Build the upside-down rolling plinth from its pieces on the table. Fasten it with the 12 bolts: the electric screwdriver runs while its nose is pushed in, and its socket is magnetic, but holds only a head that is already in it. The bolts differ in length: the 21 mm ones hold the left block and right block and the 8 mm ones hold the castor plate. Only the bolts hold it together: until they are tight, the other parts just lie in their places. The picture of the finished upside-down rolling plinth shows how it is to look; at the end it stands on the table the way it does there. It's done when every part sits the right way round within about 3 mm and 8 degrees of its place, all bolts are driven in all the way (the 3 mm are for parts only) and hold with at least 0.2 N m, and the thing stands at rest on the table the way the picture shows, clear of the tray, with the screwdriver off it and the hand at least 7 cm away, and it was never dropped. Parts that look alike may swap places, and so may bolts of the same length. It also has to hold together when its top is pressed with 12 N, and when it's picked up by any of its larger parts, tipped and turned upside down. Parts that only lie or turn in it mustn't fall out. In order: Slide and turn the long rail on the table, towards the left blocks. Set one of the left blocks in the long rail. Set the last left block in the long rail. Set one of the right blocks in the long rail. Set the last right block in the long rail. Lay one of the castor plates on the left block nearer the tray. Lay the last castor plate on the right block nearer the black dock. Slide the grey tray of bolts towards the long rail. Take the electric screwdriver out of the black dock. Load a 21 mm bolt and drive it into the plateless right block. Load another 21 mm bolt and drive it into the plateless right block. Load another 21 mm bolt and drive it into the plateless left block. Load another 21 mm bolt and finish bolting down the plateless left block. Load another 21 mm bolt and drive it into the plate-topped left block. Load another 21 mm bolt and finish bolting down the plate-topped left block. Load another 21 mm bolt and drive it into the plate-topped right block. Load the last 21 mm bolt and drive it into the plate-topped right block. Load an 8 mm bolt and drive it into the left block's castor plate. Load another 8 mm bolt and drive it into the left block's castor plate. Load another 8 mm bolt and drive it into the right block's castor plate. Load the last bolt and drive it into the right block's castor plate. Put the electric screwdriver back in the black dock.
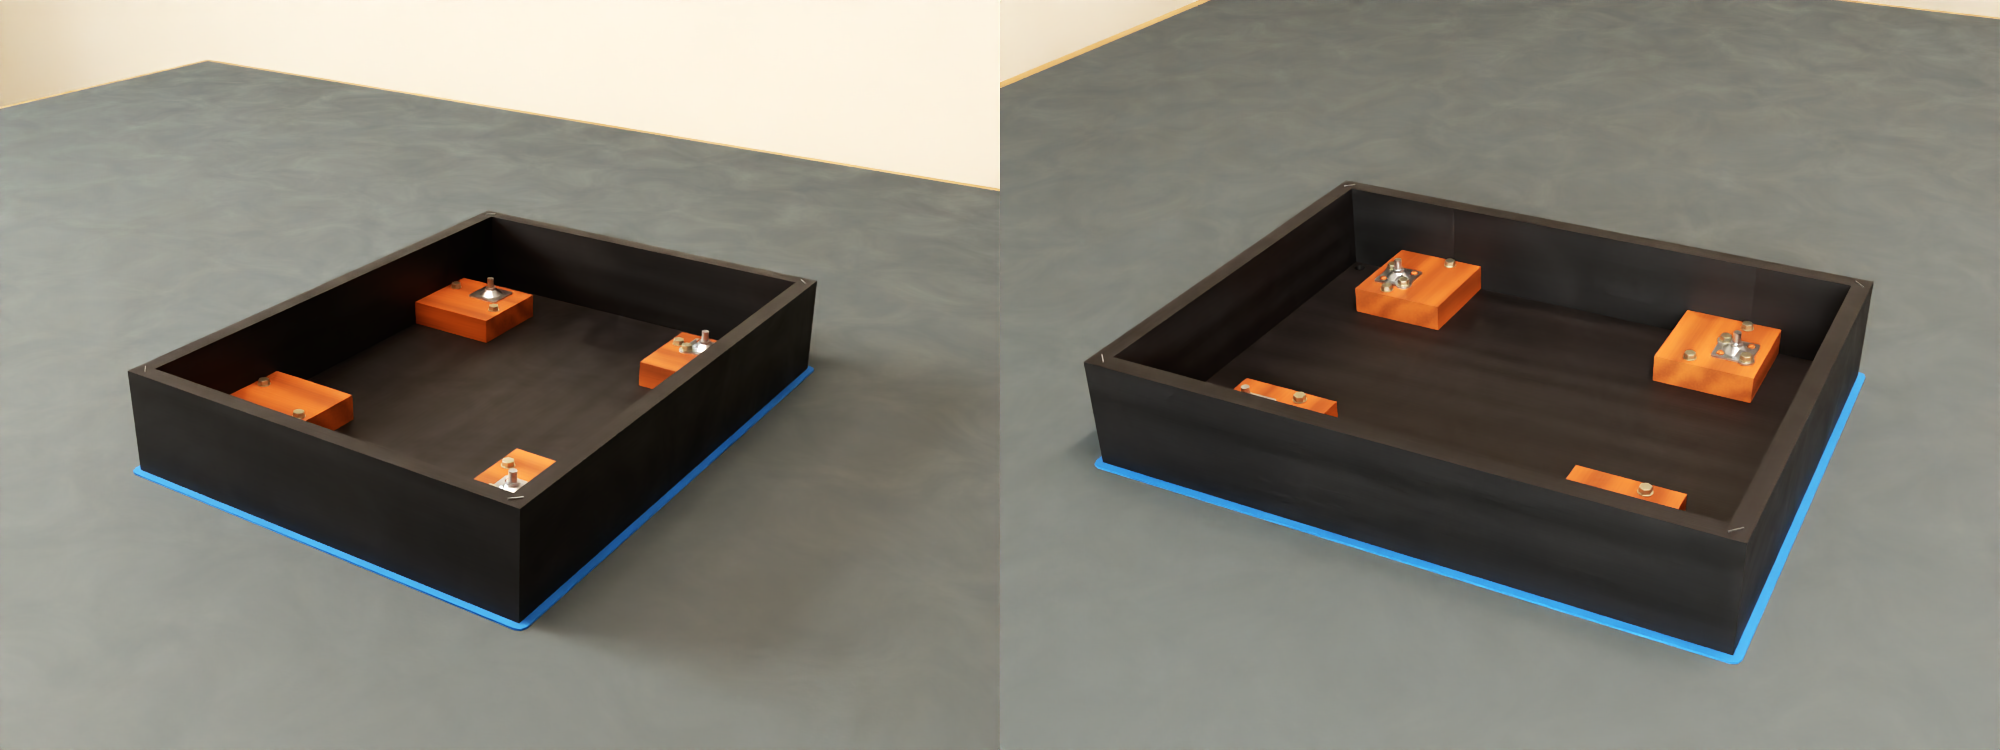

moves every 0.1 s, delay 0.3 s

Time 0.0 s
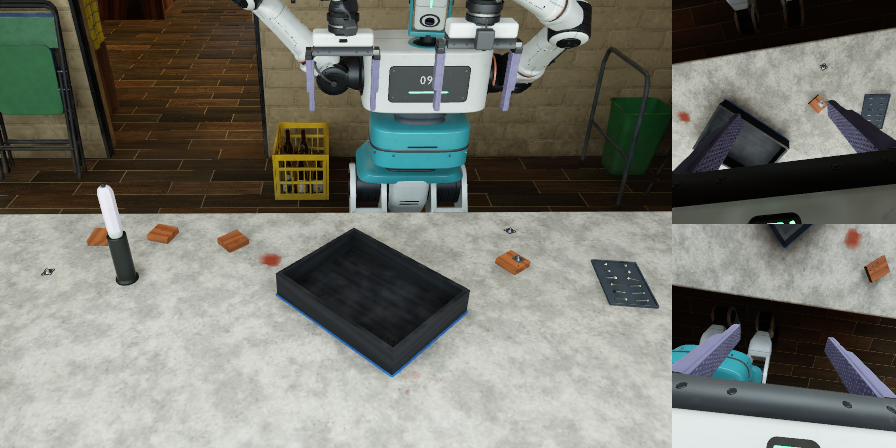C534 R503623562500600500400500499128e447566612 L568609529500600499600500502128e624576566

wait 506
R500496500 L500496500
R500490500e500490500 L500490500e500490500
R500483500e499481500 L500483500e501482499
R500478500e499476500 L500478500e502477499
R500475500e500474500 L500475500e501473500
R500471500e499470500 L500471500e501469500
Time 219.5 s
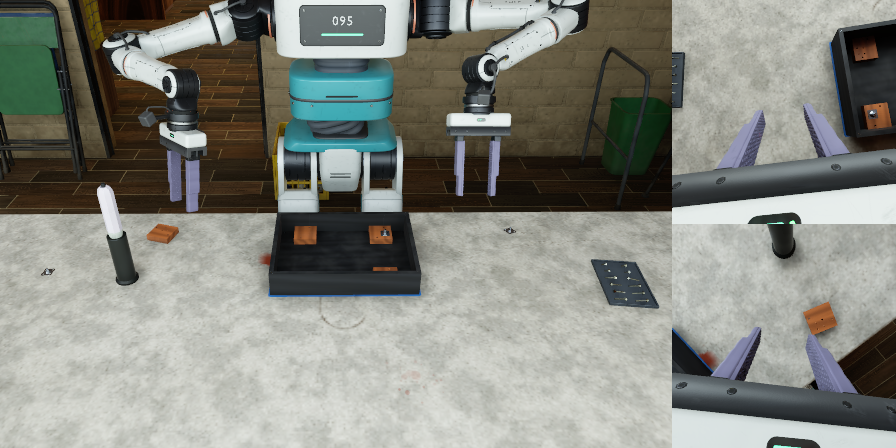C534 R411666525492598481440510580068e371602596 L578655521500591458400499498059e634577596

R490507504503517499500
R490507504503518500500
R490506504503518500500 L500500500
R490506503502517500500
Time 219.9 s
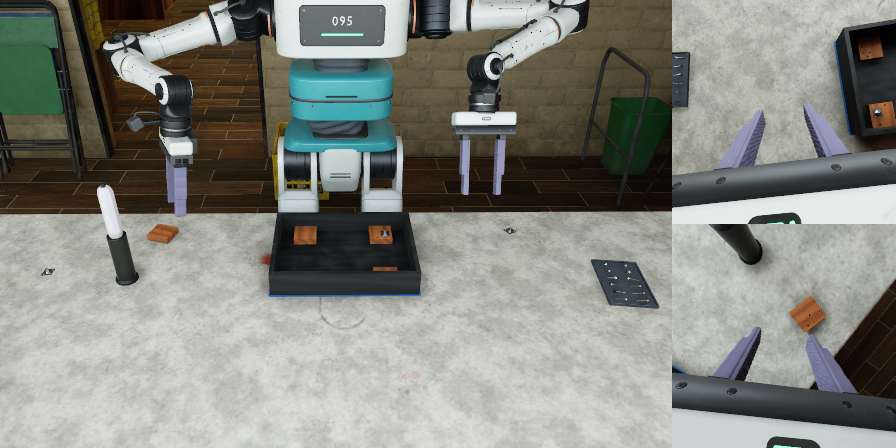C534 R407669526490599488464507593068e371603596 L579655521500591459400499498059e634577597

R489506504502517501500
R489506504502518501500
R489506503502518501500
R489506503502517502500
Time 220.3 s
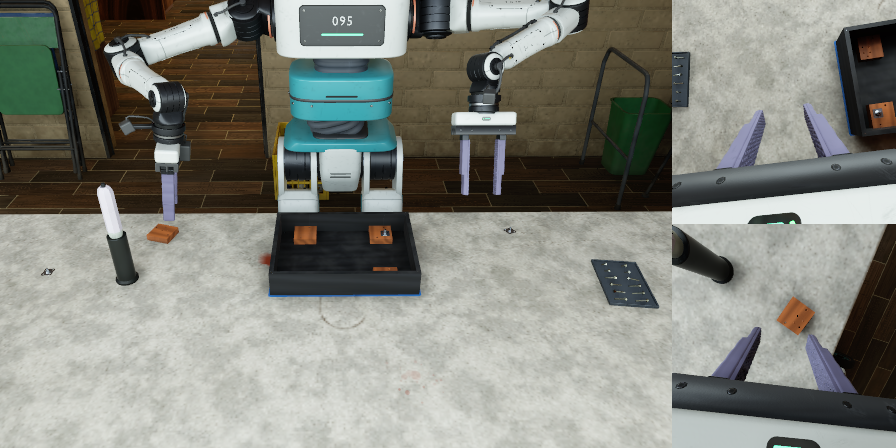C534 R403671528487599495487504599068e371604595 L579655521500591459400499498059e634577597

R490506504502517502500
R491509503502515502500
R492513502501512501500
R495516502500507501500
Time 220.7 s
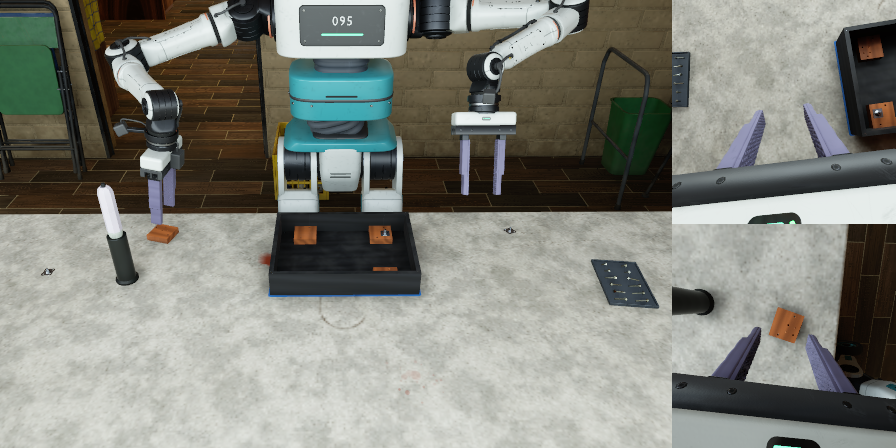C534 R397675530485599503518500598068e372606594 L579655521500591459400499498059e634577597

R499516501
R500511500500500500500
R500504500
R500500500500500500500
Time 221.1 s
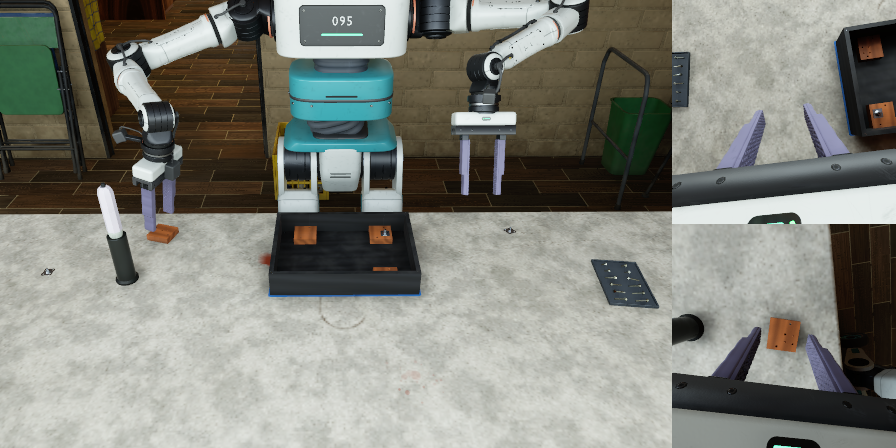C534 R395680531484598506530499595068e373607594 L579655521500591459400499498059e634577597

hold
hold
hold
hold
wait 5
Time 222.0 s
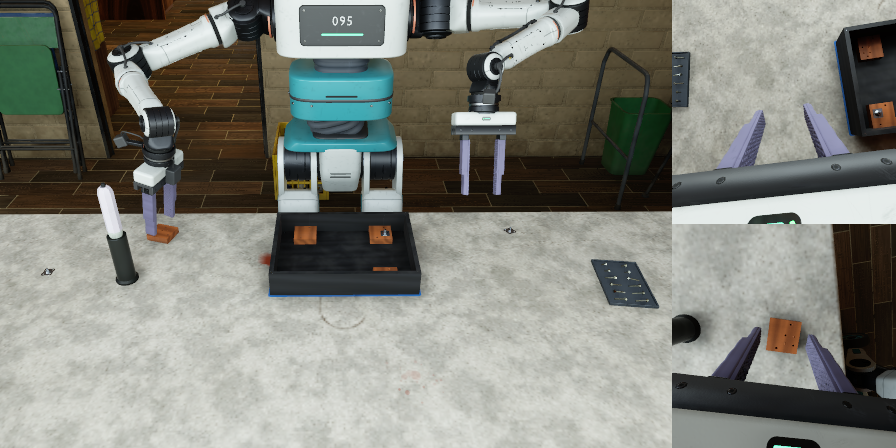C534 R395682531484598506530499595068e373608594 L579655521500591459400499498059e634577597

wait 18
R500502500
R500507500
R501511500
R501512500
R500511500
R499509500
R500507500
